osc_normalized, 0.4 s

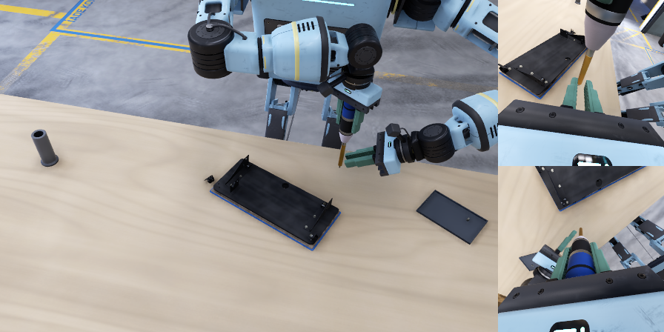R 330 120 224, -1 2 -100, -56 -83 -1, 35. L 330 144 105, -1 -88 -48, -100 0 0, 14. Base. Camera 1206 78 959, -67 -15 -72, -23 97 1

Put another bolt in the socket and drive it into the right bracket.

[0.000, 0.000, 0.000, 0.000, 0.000, 0.000, 0.54, 0.000, 0.000, 0.000, 0.000, 0.000, 0.000, 0.75, -0.215, -0.357, 0.002]
